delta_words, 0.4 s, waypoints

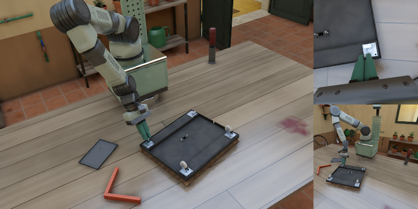R -114 809 911, 29 90 -32, -74 0 -67, 6. Camera 869, -5 58 81, 100 9 0

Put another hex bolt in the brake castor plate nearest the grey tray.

R down 3 close 6
